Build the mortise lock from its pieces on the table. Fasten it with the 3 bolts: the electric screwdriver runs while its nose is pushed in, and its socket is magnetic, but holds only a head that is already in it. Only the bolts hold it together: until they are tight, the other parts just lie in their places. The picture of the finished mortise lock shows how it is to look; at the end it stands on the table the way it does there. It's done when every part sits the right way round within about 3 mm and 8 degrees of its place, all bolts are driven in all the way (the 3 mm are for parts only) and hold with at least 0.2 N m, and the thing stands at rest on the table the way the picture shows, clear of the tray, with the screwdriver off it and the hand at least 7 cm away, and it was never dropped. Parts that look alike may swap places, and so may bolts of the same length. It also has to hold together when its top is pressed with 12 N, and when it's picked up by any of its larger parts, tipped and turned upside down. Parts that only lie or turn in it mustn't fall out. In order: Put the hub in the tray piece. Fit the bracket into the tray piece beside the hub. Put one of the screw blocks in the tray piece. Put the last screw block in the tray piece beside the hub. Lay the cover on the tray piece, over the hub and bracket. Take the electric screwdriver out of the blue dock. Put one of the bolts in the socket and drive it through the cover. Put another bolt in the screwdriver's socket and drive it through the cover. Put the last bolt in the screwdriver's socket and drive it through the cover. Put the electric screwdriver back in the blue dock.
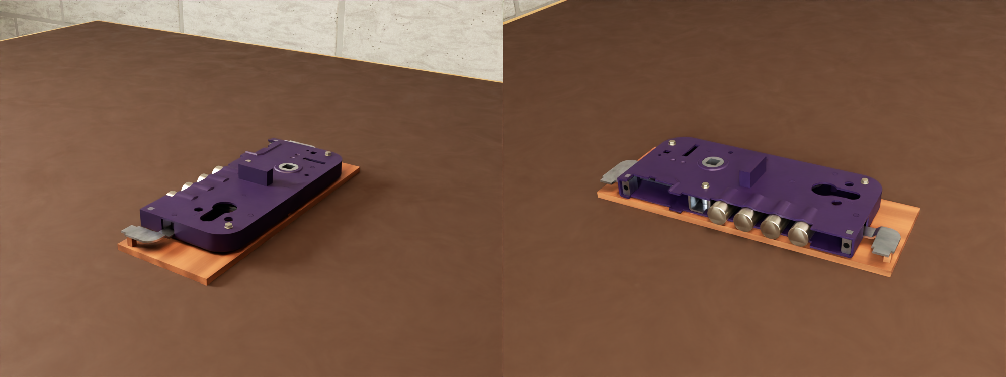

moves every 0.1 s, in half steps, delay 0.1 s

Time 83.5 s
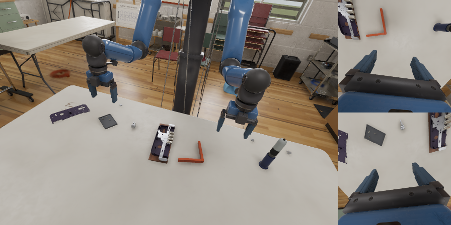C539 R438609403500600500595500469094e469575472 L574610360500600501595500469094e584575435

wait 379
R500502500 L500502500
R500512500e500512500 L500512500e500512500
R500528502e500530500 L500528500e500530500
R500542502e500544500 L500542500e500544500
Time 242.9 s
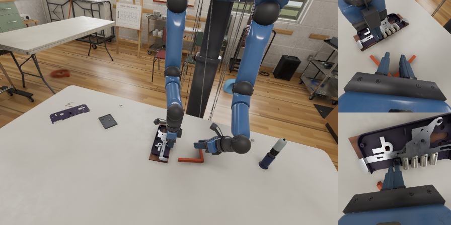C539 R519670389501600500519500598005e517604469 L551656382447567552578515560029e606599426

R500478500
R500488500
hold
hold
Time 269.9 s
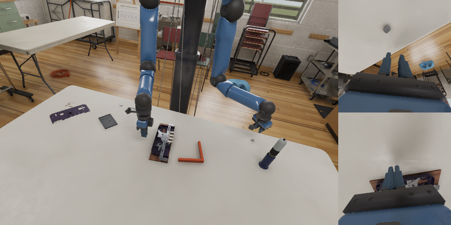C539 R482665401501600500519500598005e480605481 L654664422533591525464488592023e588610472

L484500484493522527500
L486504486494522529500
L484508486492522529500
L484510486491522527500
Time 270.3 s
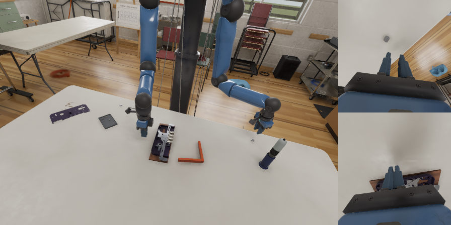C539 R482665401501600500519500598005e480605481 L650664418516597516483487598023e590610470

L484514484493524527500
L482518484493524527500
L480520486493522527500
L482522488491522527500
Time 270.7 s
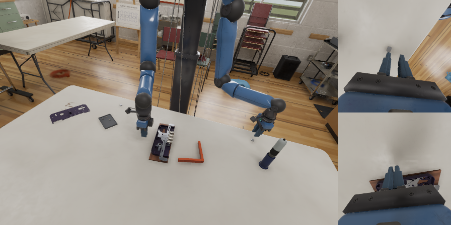C539 R482665401501600500519500598005e480605481 L646667415497600509504491600023e594609468

L482522488493522527500
L485520490493520525500
L491514493496512517500
hold
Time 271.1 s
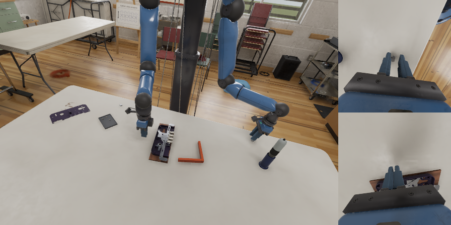C539 R482665401501600500519500598005e480605481 L643672413480598506519497598023e598608464

hold
hold
hold
hold
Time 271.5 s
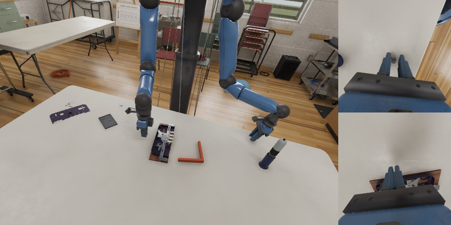C539 R482665401501600500519500598005e480605481 L642673412476597506523500597023e599607463

hold
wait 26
L498502500
L496510501
L496516502500502500500
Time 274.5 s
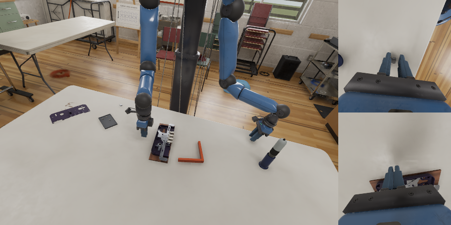C539 R482665401501600500519500598005e480605481 L642673412476597506523499597023e599608463

L496514502
L496508501
hold
hold
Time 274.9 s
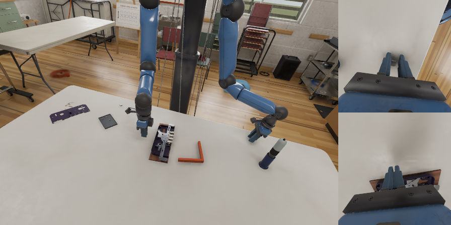C539 R482665401501600500519500598005e480605481 L641676412476597506523499597023e599608464

L500500500500500500494
hold
hold
L500500500498500500494
hold
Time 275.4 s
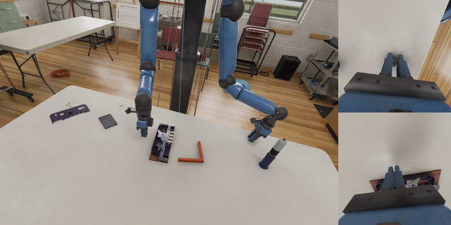C539 R482665401501600500519500598005e480605481 L641676412476597506523499597017e599608464

L500500500500500500496
hold
L500500500500500500496
hold
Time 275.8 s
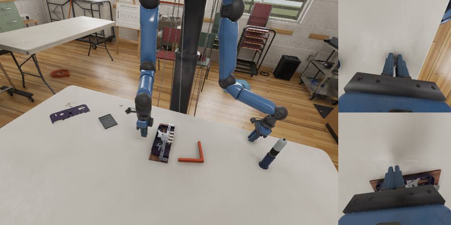C539 R482665401501600500519500598005e480605481 L641676412476597506523500597012e599608464

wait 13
R506496499504506499515 L498490500
R516492498510518499500 L498472500
R524488499514528500500 L492462499500504498500
R528486498516532500500 L482462498497512494500
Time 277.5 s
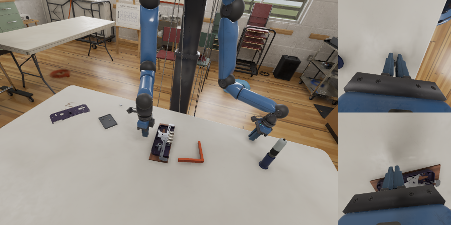C539 R485664401501600505528495596007e481604478 L641672412476597506524500597012e598608464

R528484498516532500500 L467464498497520490500
R530482498516532498500 L453466498495526489500
R530482498516532498500 L447470497494530487500
R528484498516532500500 L445472497494532487500
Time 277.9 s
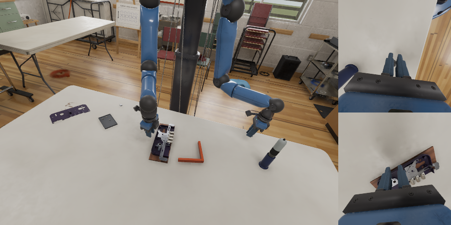C539 R491661400504599516550484585020e483600471 L633664411485599505540501592012e592609469

R530484498516532500500 L447474497492534487500
R532484498516532498500 L447476497491532489500
R532484498516532498500 L447478495491532489500
R532484498516532498500 L447476495491532489500
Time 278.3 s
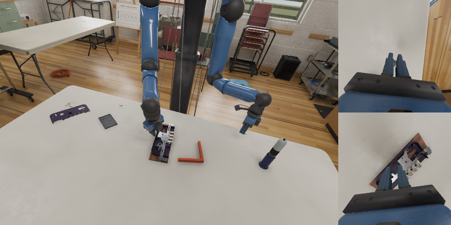C539 R498657400510596527569474567020e484596464 L621659411496600502561501579012e584611477

R530482498516532498500 L447478495493532489500
R530482498516532500500 L445480495491532489500
R532482496516530500500 L445482495491532489500
R532482496516530498500 L447484495491532489500
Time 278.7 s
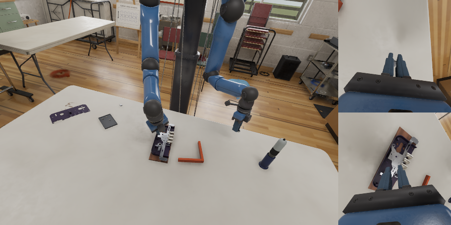C539 R504654399517592534582467547020e486592458 L610655410504600496577499564012e580611485

R532482498516532498500 L447484493489532489500
R532482498516534498500 L447484493489532489500
R530482496516532498500 L447484493489532491500
R530484496516532498500 L445486493489532491500
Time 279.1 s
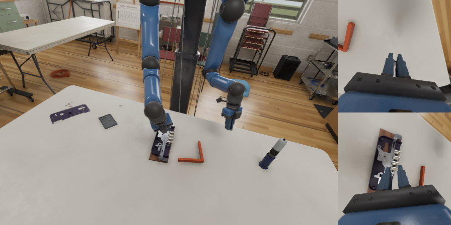C539 R512650398529587540591462518020e486588453 L597651408512598485591495540012e580610494

R532484496516532500500 L443490495489532491500
R532482496516532500500 L443494497487532492500
R532482496516532498500 L443494495487534492500
R531482494516532498500 L443492493489534491500
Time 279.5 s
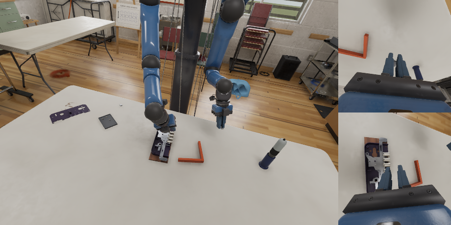C539 R518647397538582543592461494020e487585451 L586649407513596474598492520012e583609500

R531484494516532498500 L443494493489532491500
R531484494516532498500 L443496497487532494500
R530486494516532498500 L443498495485532494500
R526490497516532500500 L443500493487532494500
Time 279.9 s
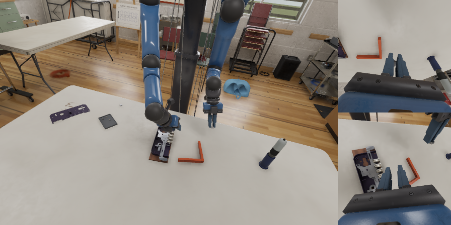C539 R525643396549577542587462467020e487584450 L574648406512592462599486496012e589607503

R528494498514528500500 L445502493487532494500
R532496500508518499500 L443502495487532494500
R533504504504510499500 L443500495485534494500
R527514509 L443500493485534496500
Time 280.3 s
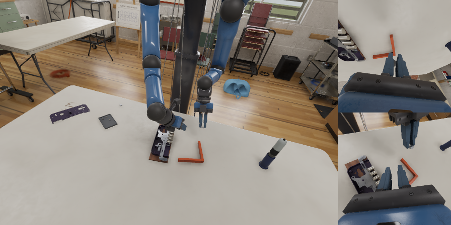C539 R533641395557572538578467446020e488585451 L559648404505586449593477471012e594607503

R517516508 L443502493485532496500
R507508505 L441502493485532496500
R500502502 L447500495487530496500
L457500495490526497500
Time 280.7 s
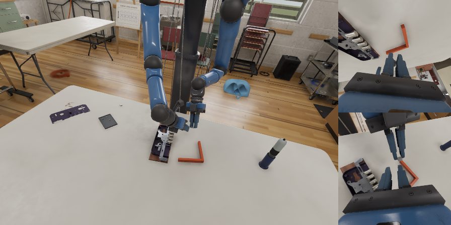C539 R536644397558572538577467445020e489586452 L547648402495580440582470452012e598607501

L471500498492518499500
L488500500
L498500500
hold
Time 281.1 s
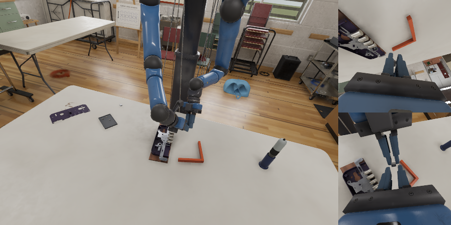C539 R536644397558572538577467445020e489586452 L542648402489577437577467445012e599607500

hold
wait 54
R504504501502500498500
R509512507
R509512507502500500500
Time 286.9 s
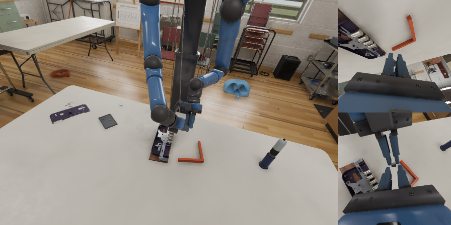C539 R537645397559571538577467445020e489585451 L542648402489577437577467445012e599607500

R507508505
R504504501
R502502502
hold
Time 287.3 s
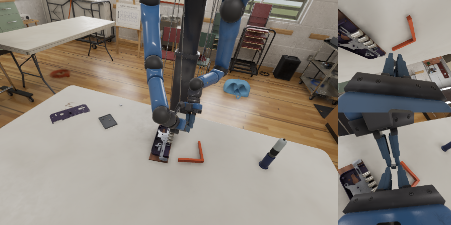C539 R538647398558571539577467445020e490585451 L542648402489577437577467445012e599607500

R500500502500500500480
hold
hold
hold
hold
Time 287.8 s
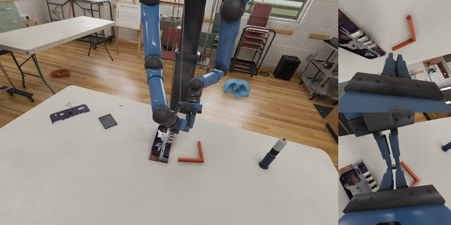C539 R538647398558571539577467445012e490586452 L542648402489577437577467445012e599607500

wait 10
L500498500500500500514
L500498500500500500508
hold
hold
L501498504
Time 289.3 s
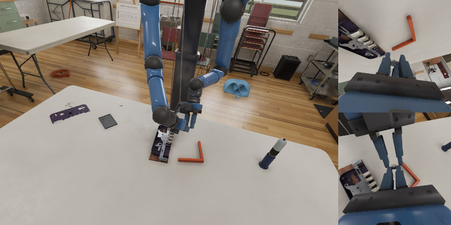C539 R538647398558571539577467445012e490586452 L542648402489577437577467445026e599607500

L501492508
L501488510
L503488510
L503492508
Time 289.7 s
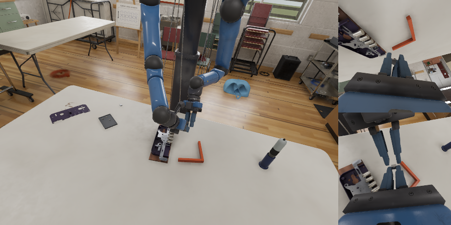C539 R538647398558571539577467445012e490586452 L542646403489577437577467445020e600607501

L501496504
hold
hold
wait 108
B497496500
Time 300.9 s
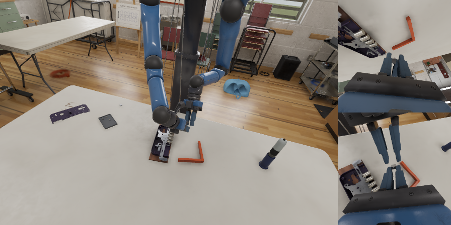C539 R538647398558571539577467445012e490586452 L542646404489577437577467445020e600606501

B489487500
B481478500
B477474500
B477474500
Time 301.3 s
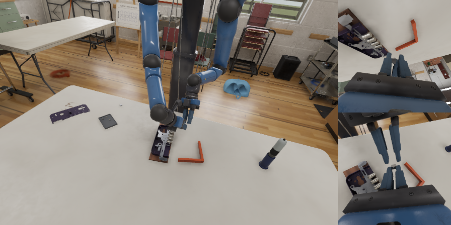C539 R535647403558571540577468445012e487585457 L539646409489578438577467445020e597606507

B481478500
B489488500
R505504489
hold
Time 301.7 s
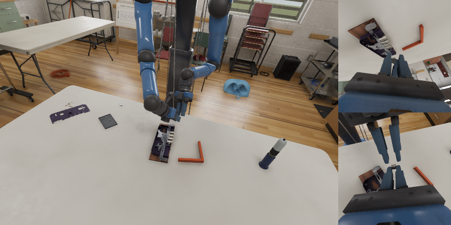C539 R527646416559571538576466445012e480586468 L531645422489577437577466445020e591606518

hold
hold
hold
hold
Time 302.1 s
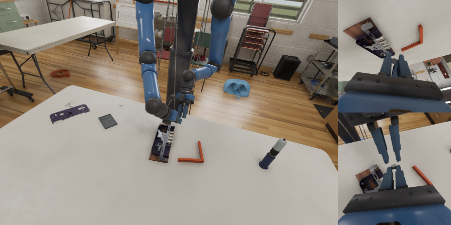C539 R529647413558571539577468445012e481585467 L533646419489577438577467445020e591606517

hold
hold
hold
hold
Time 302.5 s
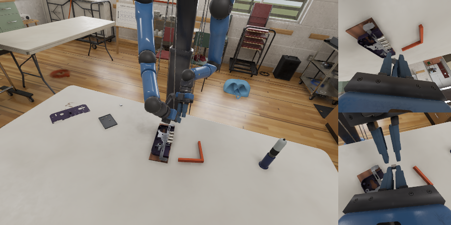C539 R528647414558571539577467445012e481585468 L532646420489577437577467445020e591606518

hold
hold
hold
hold
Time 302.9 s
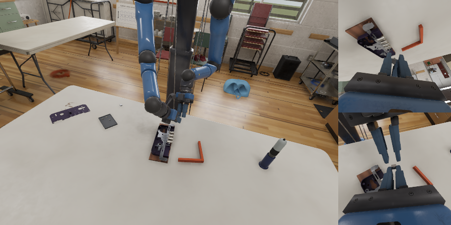C539 R528646414558571539577467445012e481585468 L532646420489577437577467445020e591606518

hold
hold
hold
hold
hold
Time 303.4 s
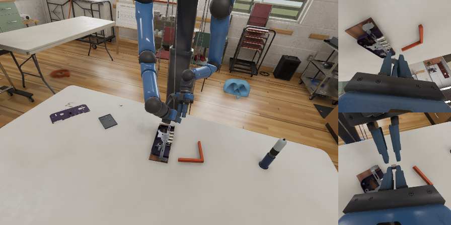C539 R528647414558571539577467445012e481585468 L533646420489577438577467445020e591606518

hold
R500498500498500502500 L502498500
R497492504491496509500 L507488505
R495486511482490518500 L513480508502500500500
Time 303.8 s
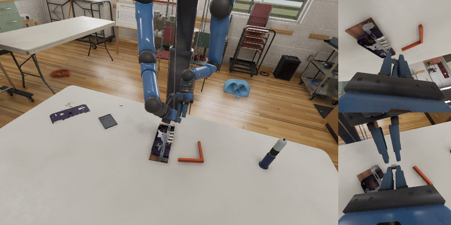C539 R528646414558572539577467445012e481586468 L533646420489577437577467445020e591606518

R496486513479488523500 L528490496508496503500
R496488513479488523500 L542504479517492508500
R493496511479488523500 L554516463523490509500
R491506509479488525500 L561522454527488509500
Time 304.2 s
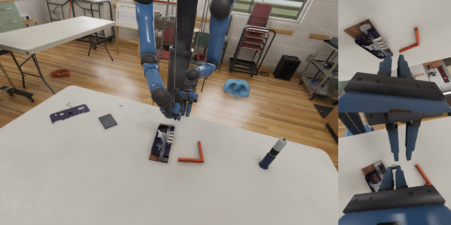C539 R527644416545583532585472455012e483592476 L537644420489580441578471445020e587606520

R491516509479488525500 L562524448527488509500
R493524509477488525500 L562520446527488509500
R493536511477488525500 L556518450525488509500
R493544511477488523500 L549516459521490507500
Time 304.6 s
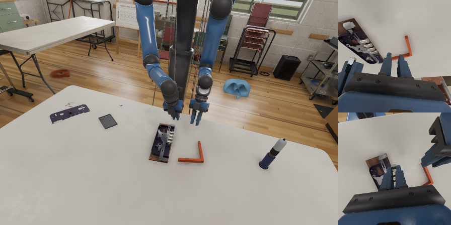C539 R525646418526594520593482467012e486596483 L550648409487589457584488448020e575610509

R493550511477488523500 L535512473515494504500
R493554509479488523500 L522508483508496503500
R495550507484492516500 L511504493
R497542504491496509500 L504500498502498500500
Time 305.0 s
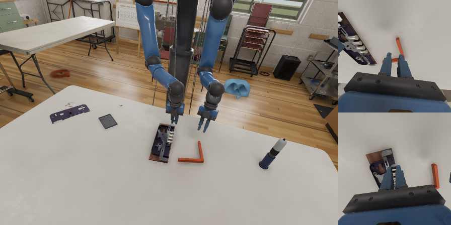C539 R524658421504600503598496479012e488600491 L560652401484594470588500452020e573611497

R498536502497498504500
R500530500
R500518500
hold
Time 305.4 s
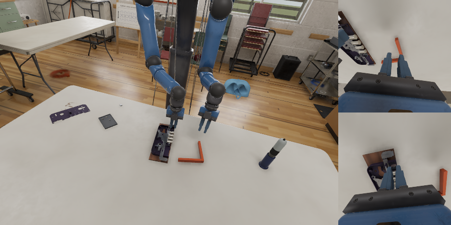C539 R523667421500600499598500481012e488601493 L560652401484594471588501453020e573611497

R500498500
hold
hold
hold
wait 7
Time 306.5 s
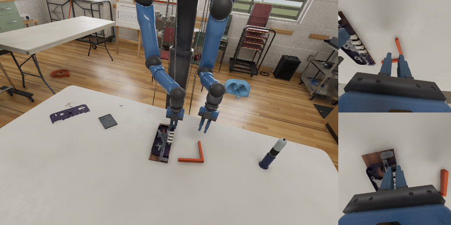C539 R523667421500600499598500481012e488601493 L560652401484594471588501453020e573611497

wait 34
R500500500
R498508502498498500500
R496518502
R496518502
R496512502498500500500
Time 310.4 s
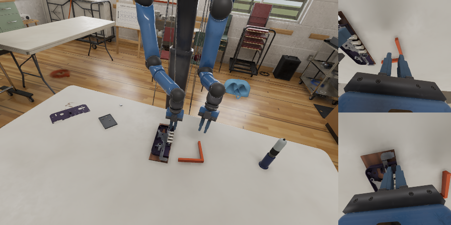C539 R523670422500600498598500482012e488601494 L560652401484594471588501453020e573611497

R498510502
R500508500
R500506500
R500504500
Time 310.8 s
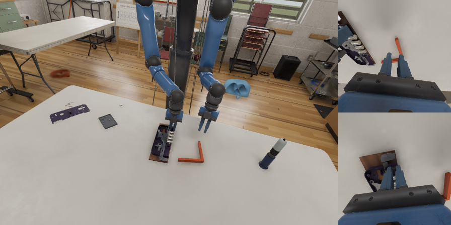C539 R523672422500600497598500482012e488602494 L560652401484594471588500453020e573611497

R500504500
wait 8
R500502502
R502502502
hold
R504500501
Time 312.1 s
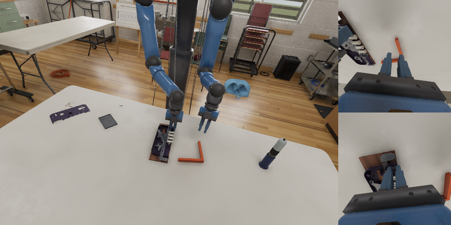C539 R523672422500600497598500482012e488602494 L560652401484594471588500453020e573611497

R504502499
R504502499
R504500499
hold
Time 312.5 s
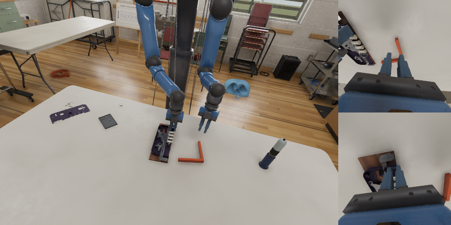C539 R523672422499600498598500482012e488601494 L560652401484594471588501453020e573611497

hold
R502500498
hold
R500500498 L500500500
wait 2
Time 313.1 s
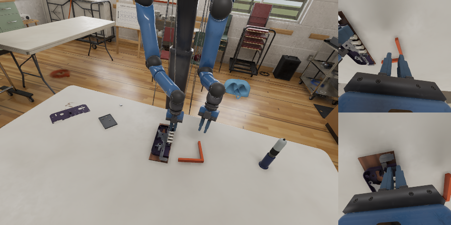C539 R523673422499600498598500482012e488601493 L560652401484594471588500453020e573611497

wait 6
R500500498500500500514
R500500498500500500504
hold
hold
R500498498
